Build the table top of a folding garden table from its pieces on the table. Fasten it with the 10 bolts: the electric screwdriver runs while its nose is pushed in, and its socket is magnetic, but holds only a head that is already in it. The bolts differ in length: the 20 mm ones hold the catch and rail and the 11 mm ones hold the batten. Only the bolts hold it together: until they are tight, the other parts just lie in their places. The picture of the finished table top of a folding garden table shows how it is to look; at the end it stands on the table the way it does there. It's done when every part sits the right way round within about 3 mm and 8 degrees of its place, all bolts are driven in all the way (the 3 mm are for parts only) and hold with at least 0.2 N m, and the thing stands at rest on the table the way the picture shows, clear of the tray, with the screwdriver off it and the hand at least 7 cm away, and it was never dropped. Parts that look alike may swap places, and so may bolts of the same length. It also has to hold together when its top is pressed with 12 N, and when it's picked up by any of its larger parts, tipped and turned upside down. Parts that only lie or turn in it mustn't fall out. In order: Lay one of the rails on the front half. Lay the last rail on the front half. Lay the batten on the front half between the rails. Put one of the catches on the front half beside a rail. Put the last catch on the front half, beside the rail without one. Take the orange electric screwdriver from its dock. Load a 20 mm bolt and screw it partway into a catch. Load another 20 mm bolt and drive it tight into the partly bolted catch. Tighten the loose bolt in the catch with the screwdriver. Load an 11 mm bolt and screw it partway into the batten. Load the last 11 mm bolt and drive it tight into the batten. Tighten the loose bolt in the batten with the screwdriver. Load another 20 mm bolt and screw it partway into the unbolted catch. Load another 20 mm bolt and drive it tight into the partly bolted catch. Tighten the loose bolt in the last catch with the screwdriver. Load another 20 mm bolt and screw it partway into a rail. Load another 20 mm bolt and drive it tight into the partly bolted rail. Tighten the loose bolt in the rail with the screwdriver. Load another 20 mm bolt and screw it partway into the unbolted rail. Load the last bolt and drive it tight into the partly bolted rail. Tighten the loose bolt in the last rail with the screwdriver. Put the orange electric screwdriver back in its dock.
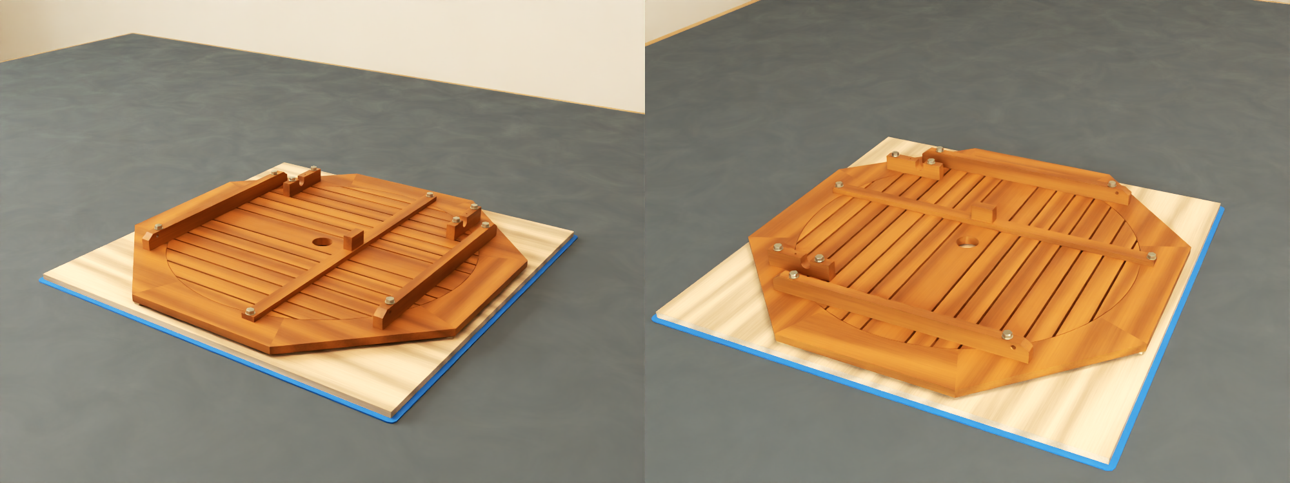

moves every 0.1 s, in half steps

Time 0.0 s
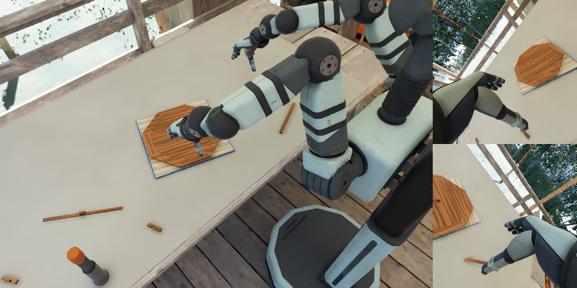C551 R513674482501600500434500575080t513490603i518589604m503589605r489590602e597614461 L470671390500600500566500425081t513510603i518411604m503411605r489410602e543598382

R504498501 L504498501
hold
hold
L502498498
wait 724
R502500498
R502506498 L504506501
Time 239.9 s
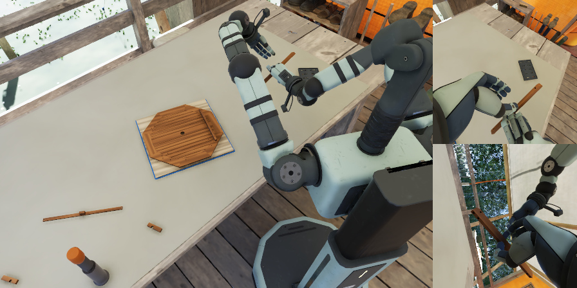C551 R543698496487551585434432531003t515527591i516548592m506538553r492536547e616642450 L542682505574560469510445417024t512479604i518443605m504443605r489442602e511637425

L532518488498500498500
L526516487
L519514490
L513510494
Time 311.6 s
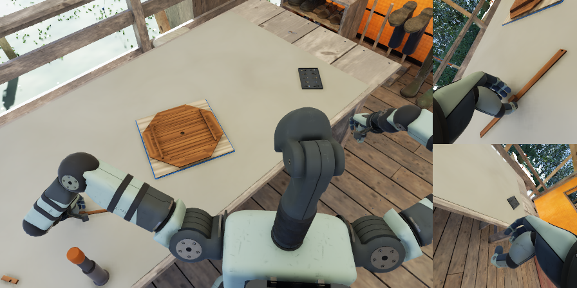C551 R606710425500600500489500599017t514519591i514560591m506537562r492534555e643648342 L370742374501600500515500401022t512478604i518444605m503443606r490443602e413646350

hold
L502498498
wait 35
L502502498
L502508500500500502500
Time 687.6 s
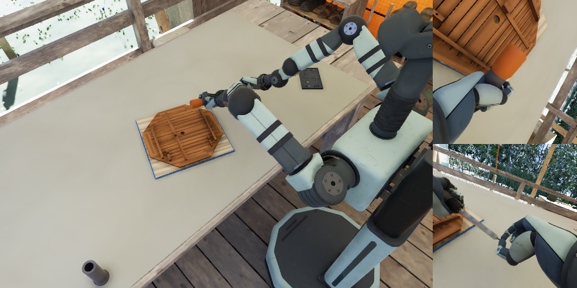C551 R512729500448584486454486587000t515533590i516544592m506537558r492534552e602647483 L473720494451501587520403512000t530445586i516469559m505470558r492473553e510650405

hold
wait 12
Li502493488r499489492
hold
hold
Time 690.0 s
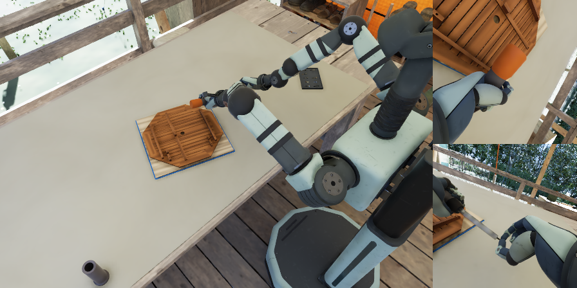C551 R511729500448584486454486587000t515533590i516544592m506537558r492534552e602647483 L473720494451501587520403512000t530445585i517469559m505470558r492473554e510650405

R500498500
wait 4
Lt499496498
hold
hold
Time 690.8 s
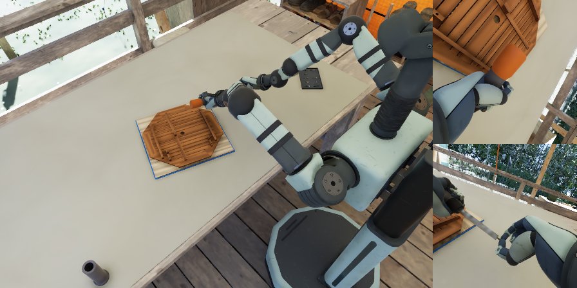C551 R511729500448584486454486587000t515533590i516544592m506537558r492534552e601647483 L473720494451501587520403512000t530445586i517469559m505470558r492473553e510650405

hold
Li501492488
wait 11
Lr500489491
hold
hold
hold
hold
hold
hold
hold
hold
hold
Lr499490491
hold
hold
hold
hold
hold
hold
hold
hold
Lt498496497
hold
hold
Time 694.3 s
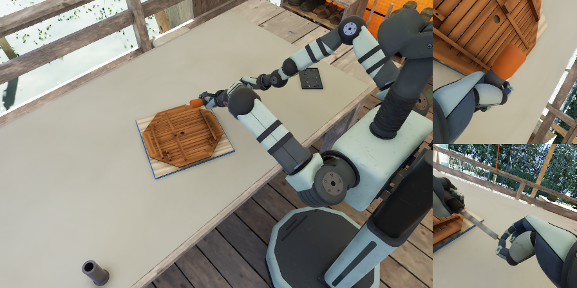C551 R511729500448584486454486587000t515533590i516544592m506537558r492534552e601647483 L473720494451501587520403512000t529445585i516469558m505470558r492473553e510650405

hold
hold
Lr499489491
hold
hold
hold
Lt499497498
Li502492488
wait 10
Rt501500500i500499500
Rt500499500i500501500
hold
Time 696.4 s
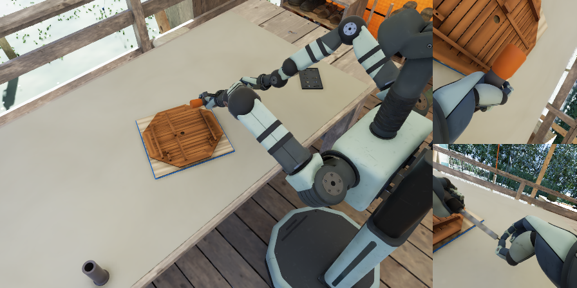C551 R511729500448584486454486587000t515532590i516544592m506537558r492534552e601647483 L473720494451501587520403512000t530445585i517469558m505470558r492473553e510650405

Rt500498500i500502500
Rt500498500i500502500
Rt500495500i499506500
Rt500495500i499507500m500500502r500500501
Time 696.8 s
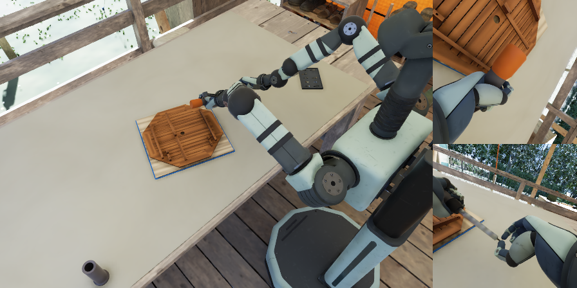C551 R511729500448584486454486587000t515529590i516547592m506537558r492534552e601647483 L473720494451501587520403512000t530445585i517469558m505470558r492473553e510650405

Rt500497500r500499502 Lt499496498
Rr500499502
Rm500500502r500500502
Rr500500501
hold
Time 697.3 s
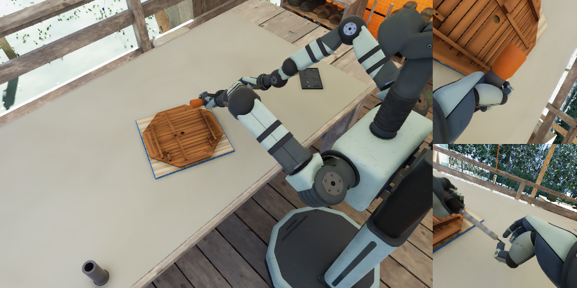C551 R511729500448584486454486587006t515526590i515552592m506537562r492534555e601647483 L473720494451501587520403512000t530445586i517469558m505470558r492473553e510650405

hold
hold
hold
Li501492489
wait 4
Lm500491489r498489491
hold
hold
hold
Li501493488
Lr500489491
hold
Lm501491488
hold
hold
hold
Li502493488
hold
Lm500491488
hold
hold
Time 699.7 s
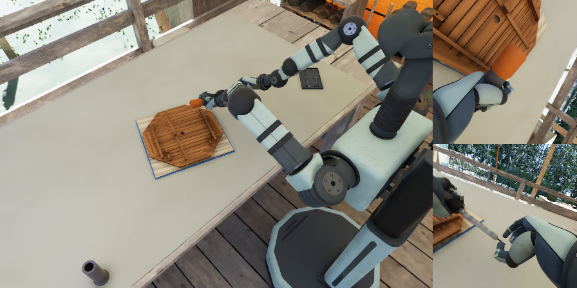C551 R511729500448584486454486587006t515526590i515552592m506537562r492534555e601647483 L473720494451501587520403512000t530445585i517469559m505470558r492473553e510650405

hold
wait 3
Lm499492487
hold
hold
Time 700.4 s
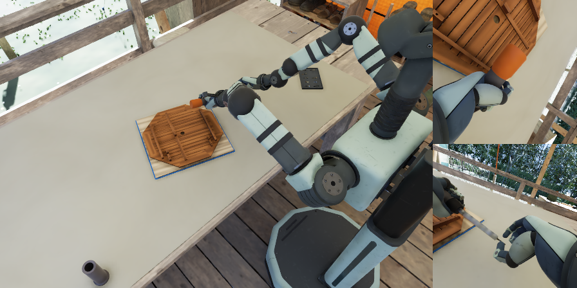C551 R511729500448584486454486587006t515526590i515552592m506537562r492534555e601647483 L473720494451501587520403512000t530445585i517469559m504470558r492473553e510650405

hold
hold
hold
Li501493488
Lm501491488
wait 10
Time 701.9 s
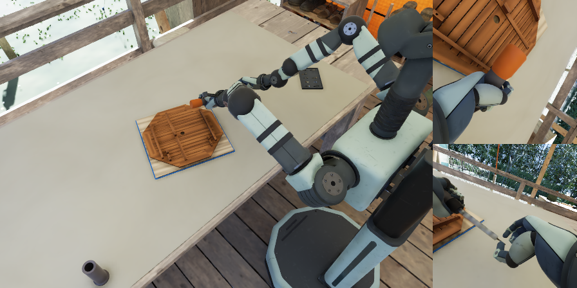C551 R511729500448584486454486587006t515526590i515552592m506537562r492534555e601647483 L473720494451501587520403512000t530445585i517469559m505470558r492473553e510650405

hold
hold
Lt498496498
Lm500491488
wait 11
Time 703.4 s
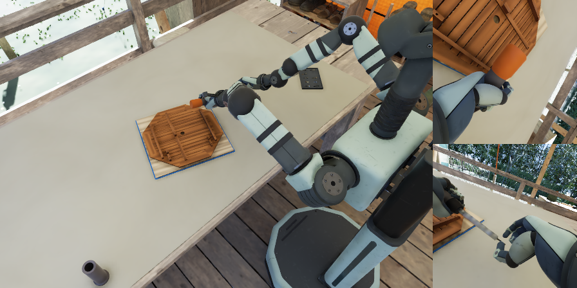C551 R511729500448584486454486587006t515526590i515552592m506537562r492534555e601647483 L473720494451501587520403512000t529445586i517469559m505470558r492473553e510650405

hold
hold
hold
hold
Lt499496497
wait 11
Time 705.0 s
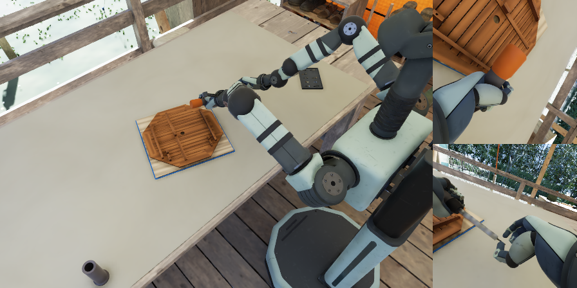C551 R511729500448584486454486587006t515526590i515552592m506537562r492534555e601647483 L473720494451501587520403512000t530445585i517469559m505470558r492473553e510650405

R504494499 L495494495i502493487r499489492
R508486499 L487492490
R509474495 L488482484499504506500m499491488e499490492
R506466487504498502500 L496474481500510516500
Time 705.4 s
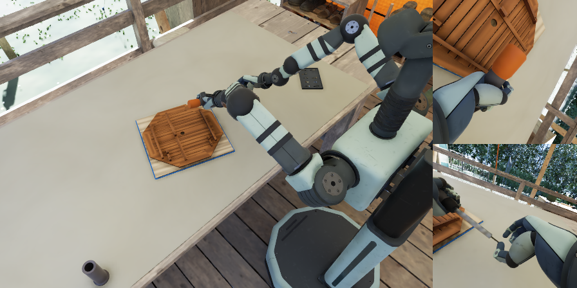C551 R512727500448584486454486587006t515526590i515552592m506537562r492534555e603645482 L471719493452500588522403512000t530445585i517469558m504470558r492473554e509648403

R488468470507496505500 L505466478501514524500
R466476453511496507500e470500482 L509464475500518528500m500491488
R451482443515496510500 L509462475500520530500
R449486445515494510500 L509460475500520530500
